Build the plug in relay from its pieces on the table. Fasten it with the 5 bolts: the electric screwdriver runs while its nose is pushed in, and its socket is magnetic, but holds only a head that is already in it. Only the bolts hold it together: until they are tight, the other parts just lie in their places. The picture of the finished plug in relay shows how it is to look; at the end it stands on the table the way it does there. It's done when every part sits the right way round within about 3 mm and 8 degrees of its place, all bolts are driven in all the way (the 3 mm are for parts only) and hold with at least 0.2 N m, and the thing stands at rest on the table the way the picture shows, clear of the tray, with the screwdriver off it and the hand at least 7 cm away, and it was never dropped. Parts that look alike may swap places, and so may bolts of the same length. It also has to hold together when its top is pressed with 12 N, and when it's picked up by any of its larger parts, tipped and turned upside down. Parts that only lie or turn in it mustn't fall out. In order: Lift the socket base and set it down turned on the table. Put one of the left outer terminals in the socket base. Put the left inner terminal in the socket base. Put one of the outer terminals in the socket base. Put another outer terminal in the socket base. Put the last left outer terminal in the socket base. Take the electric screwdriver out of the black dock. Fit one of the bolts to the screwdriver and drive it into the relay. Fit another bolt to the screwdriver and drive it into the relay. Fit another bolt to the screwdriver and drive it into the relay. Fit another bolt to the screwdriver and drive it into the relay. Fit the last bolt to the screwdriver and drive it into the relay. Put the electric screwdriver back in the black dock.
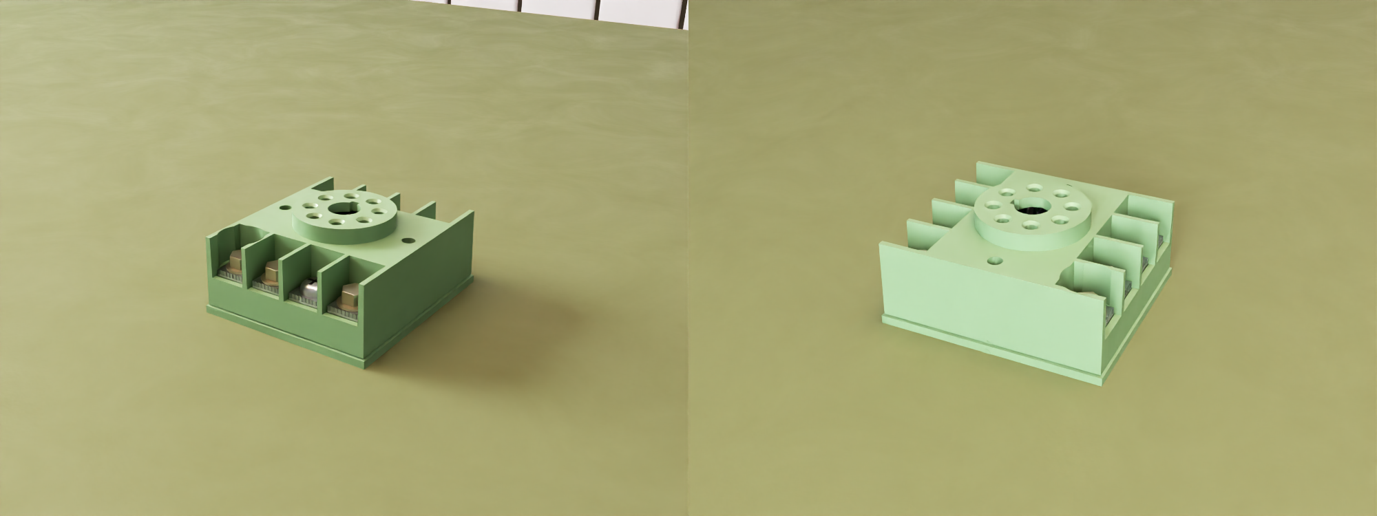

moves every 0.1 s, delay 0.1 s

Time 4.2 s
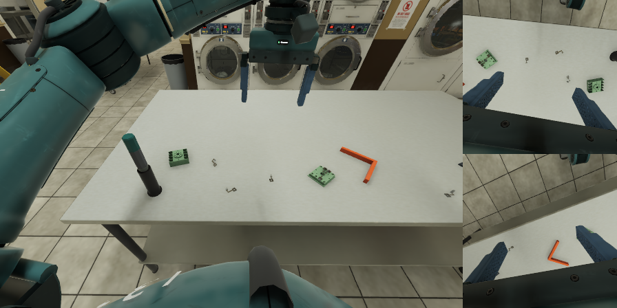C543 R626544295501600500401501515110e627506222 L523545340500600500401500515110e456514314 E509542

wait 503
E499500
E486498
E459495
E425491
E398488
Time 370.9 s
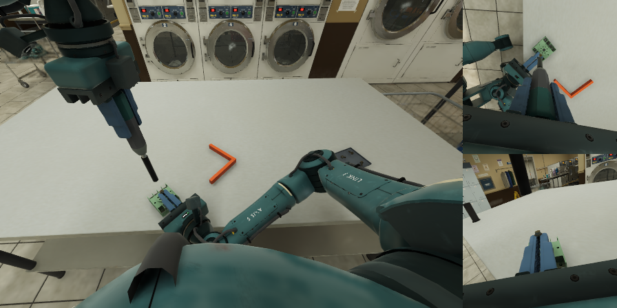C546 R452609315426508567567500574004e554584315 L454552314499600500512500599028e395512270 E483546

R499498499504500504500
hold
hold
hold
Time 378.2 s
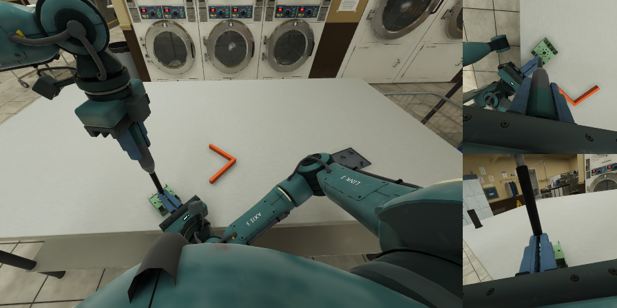C546 R452608315426499567567499574004e554585314 L453567314499600500512500599028e393518271 E483546

R500498500501499501504
hold
R500499500500500500500
hold
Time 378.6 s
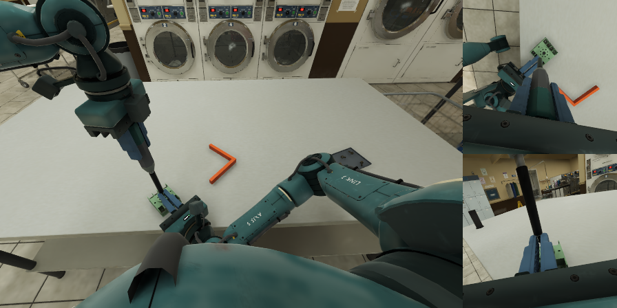C546 R452608315426499567567500574005e554585314 L453567314499600501512500599028e393518271 E483546

hold
R500498500 Le499513504
hold
hold
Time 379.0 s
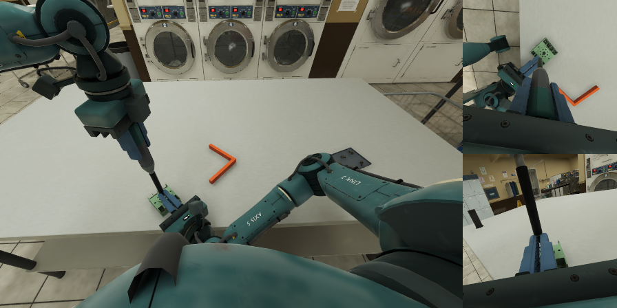C546 R452608315426499567567500574004e554585314 L453567314499600501512500599028e393520271 E483546

R500498500501500501504
hold
hold
hold
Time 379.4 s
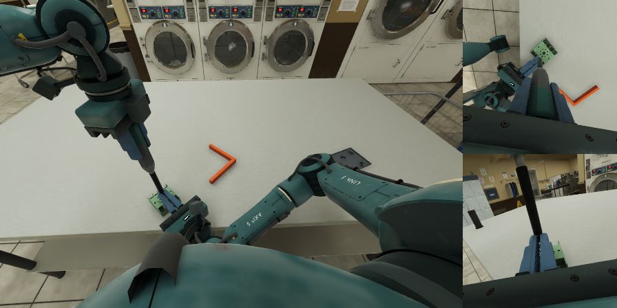C546 R452609315426499567567500574004e554585314 L453567314499600501512499599028e393521272 E483546

hold
R500498500501500500504
hold
hold
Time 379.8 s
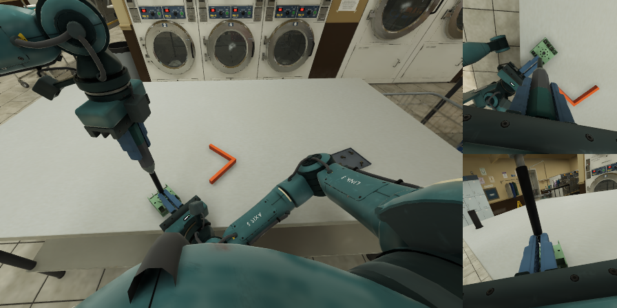C546 R452609315426499567567500574005e554585314 L453567314499600501512499599028e393521272 E483546

R499499500
hold
R500498500
hold
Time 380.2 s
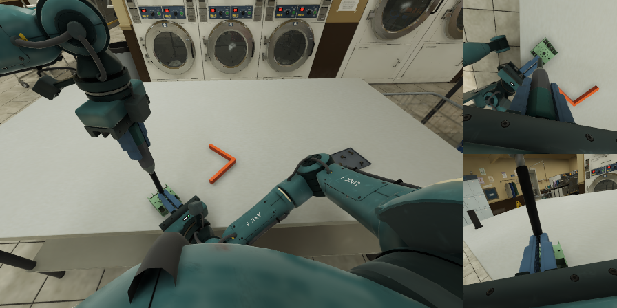C546 R452609315426499568568500574004e554586314 L453567314499600501512500599029e393521272 E483546

hold
R500498500500499500504
hold
R500498499501500501500
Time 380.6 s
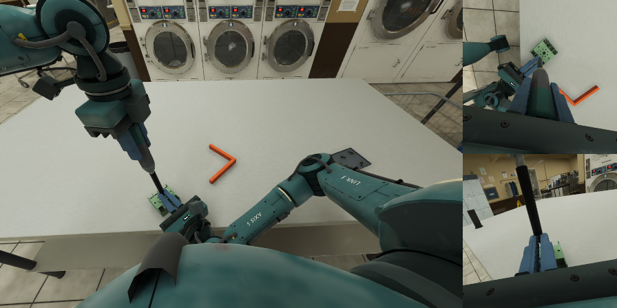C546 R452609315426500567567500574004e554585314 L453567314499600501512499599029e393521271 E483546

hold
hold
hold
R500498500501499500504
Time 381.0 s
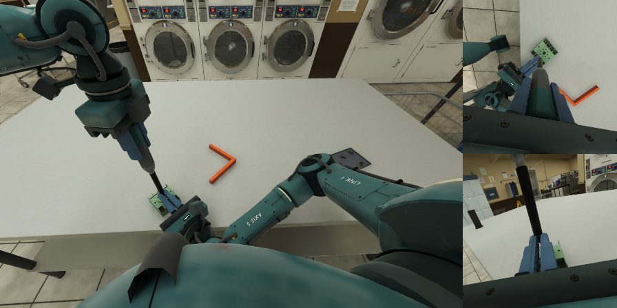C546 R452609315426499567567500574005e554585314 L453567314499600500512500599029e393521272 E483546

hold
R500499500
L500501499
R499499500500500501540 L500499499
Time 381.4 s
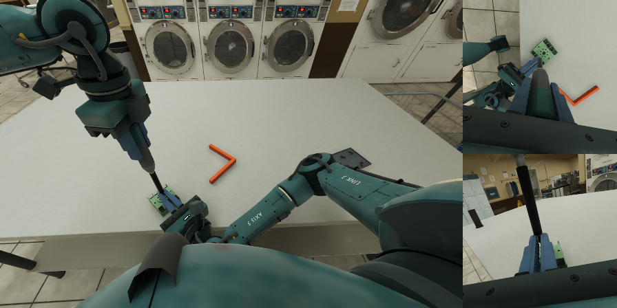C546 R452609315426499567567499574005e554585314 L453567314499600501512500599029e393521272 E483546

R499499500500500501540 L500499499
R501499501501500500540
R501500501501501500534
hold
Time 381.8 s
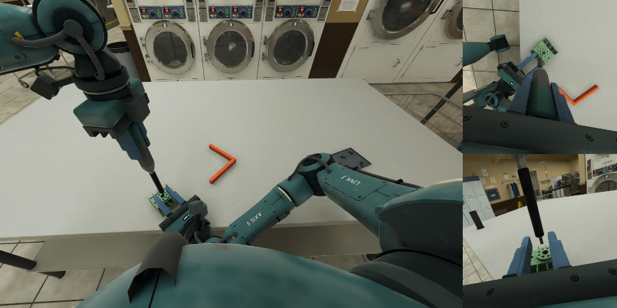C546 R452608315426498567567500575031e554585314 L453567314499600501512500599029e393521271 E483546

hold
hold
hold
hold
hold
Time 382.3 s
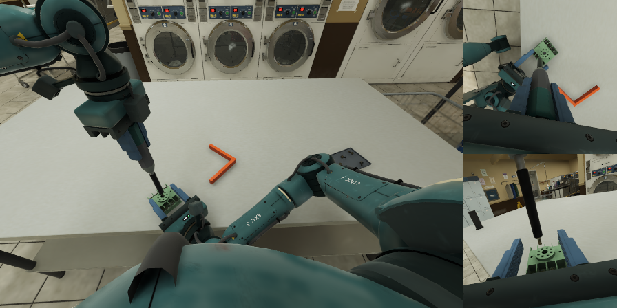C546 R452608315426498567567500574056e554586314 L453567314499600500512500599029e393521271 E483546

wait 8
R500501500500500500528
R500504500
R500508500498499497500 L503500502
R499511500494499494500 L509503505
R499513501491500491500 L513508507
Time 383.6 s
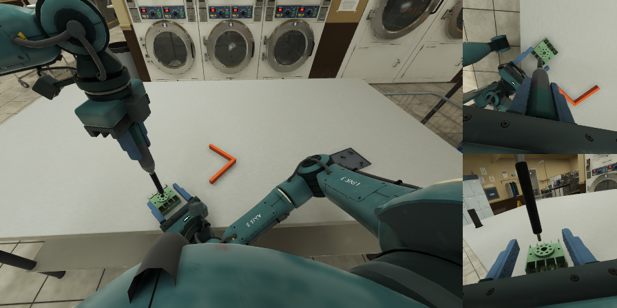C546 R452610315426500567567499574074e554586314 L454567314499600500512500599029e393521272 E483546

R500512501490501489500 L513514507499500499500
R500511501490500489500 L510516505
R500511500489500489500 L505514503
R500510500489500489500 L501509501
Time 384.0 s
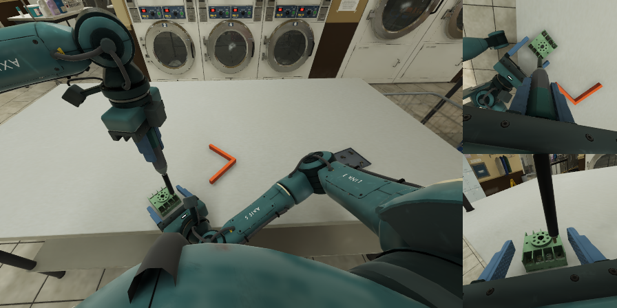C546 R452616315427521565567500574084e554584315 L459572317500600499512501599029e397524276 E483546

R500510499490500489500e495489508 L500504500
R500510499491500490500
R501510499493500493500
R501507500496500496500
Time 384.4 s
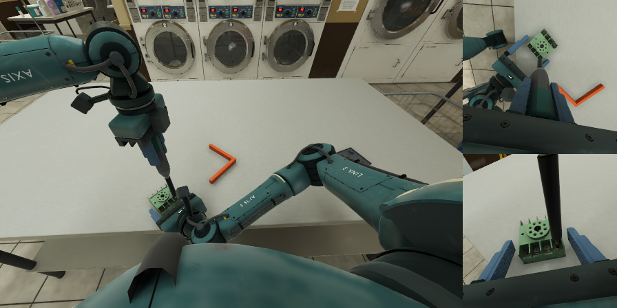C546 R452620315433542561567500574084e552580318 L459575318500600499512501599029e397525276 E483546

R501504500
hold
hold
hold
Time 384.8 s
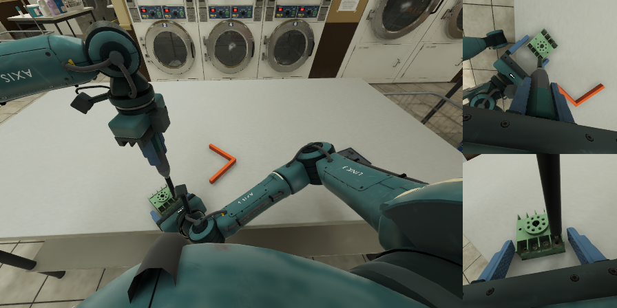C546 R452622315434546559567501574084e552580318 L459575318500600499512501599029e397525276 E483546

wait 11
R500500500500500499460
R500500500500500499460
R500499500500500500460
R500499500500499501460
R500500500500500500460
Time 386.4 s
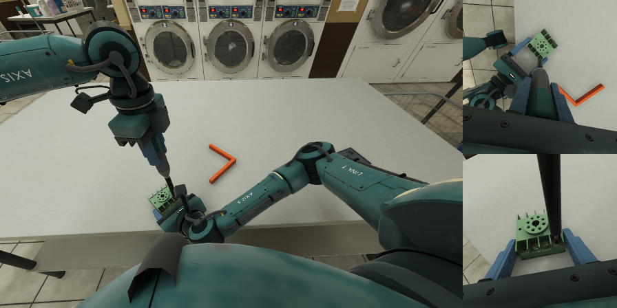C546 R452622315435547559567500574066e552579318 L459575318500600499512501599029e397525276 E483546

R500500500500500500490
R500500500500500500490
R500501500500500500490
R500502500
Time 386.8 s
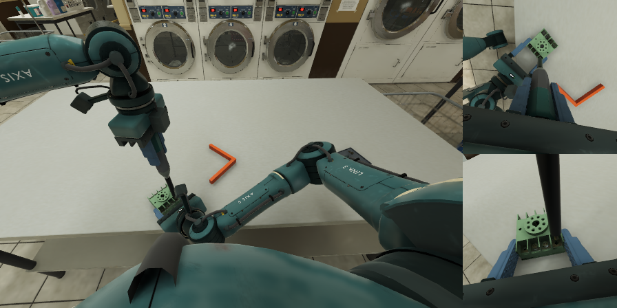C546 R452622315434547559567500574065e552579318 L459575318500600499512501599029e397525276 E483546

R500503499
R500504499
hold
hold
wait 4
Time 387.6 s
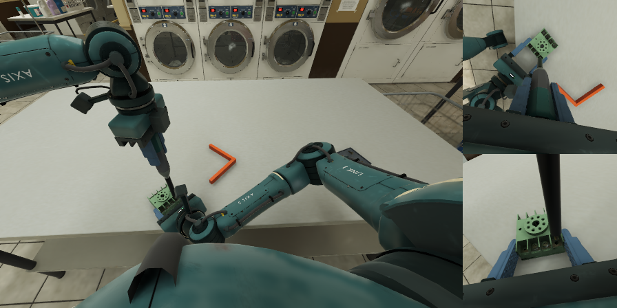C546 R452622315434546559567500574065e552580318 L459575318500600499512501599029e397525276 E483546

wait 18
L500499500
hold
hold
hold
hold
hold
hold
hold
hold
hold
hold
hold
L499500500
L498502501
L498505501
L499506501
L500505500
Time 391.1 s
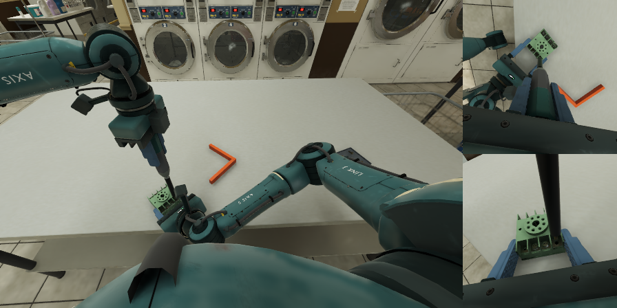C546 R452622315434546559567500574065e552580318 L459576318500600499512501599029e397526276 E483546

hold
hold
hold
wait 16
L499501500
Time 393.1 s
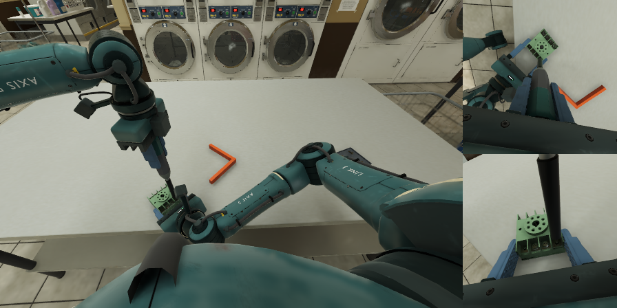C546 R452622315434546559567500574065e552580318 L459577318500600499512501599029e397526276 E483546

L499503500
L500505501
L500506501
hold
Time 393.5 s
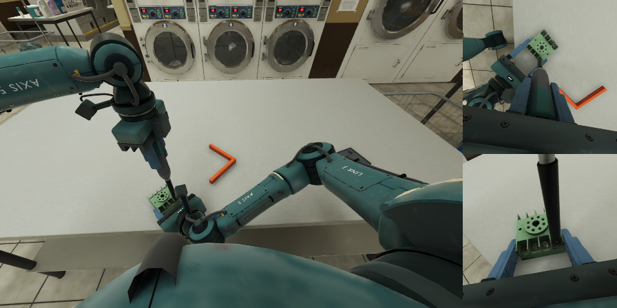C546 R452622315434546559567500574065e552580318 L459579318499600499512501599029e396527277 E483546

hold
L500505500
L501505500
R500504500
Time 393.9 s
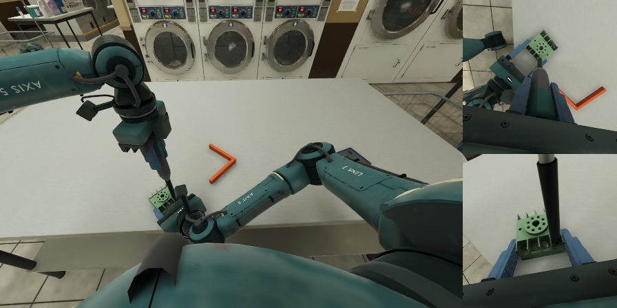C546 R452622315434546559567500574065e552580318 L458579318499600500512501599029e397527277 E483546

hold
L500505499
L499506499
hold
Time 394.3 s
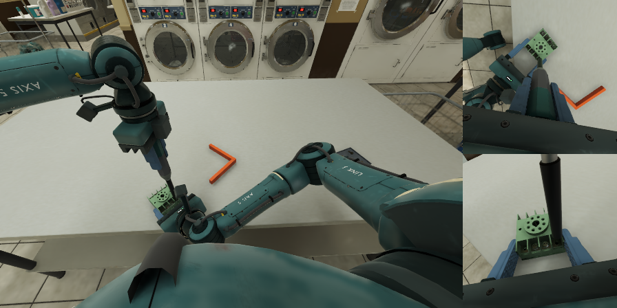C546 R452622315434546559567500574065e552580318 L459579318500600500512500599029e396527277 E483546

hold
hold
hold
L500506499
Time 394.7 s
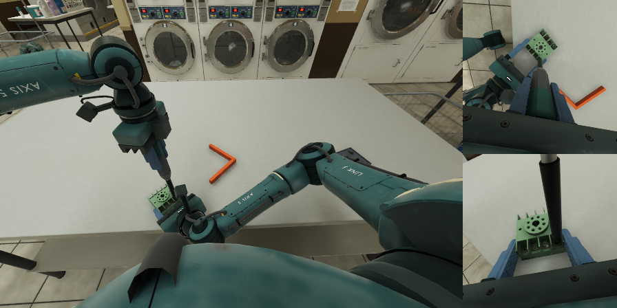C546 R452622315434546559567500574065e552580318 L458579318500600500512500599029e396527276 E483546

hold
hold
hold
L499505499
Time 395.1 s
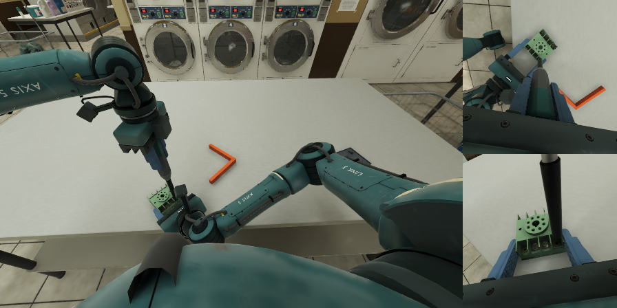C546 R452622315434546559567500574065e552580318 L459579318500600501512499599028e396527277 E483546

hold
hold
L500506499
hold
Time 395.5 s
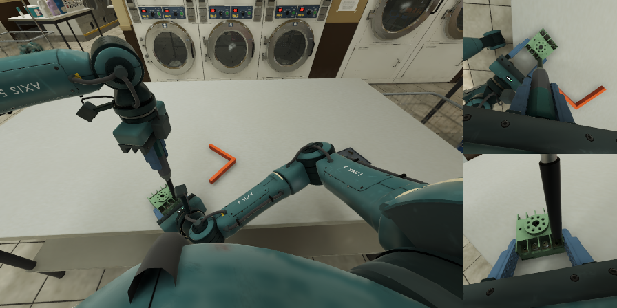C546 R452622315434546559567500574065e552580318 L459579318500600500512500599028e396527277 E483546

hold
L499506500
hold
hold
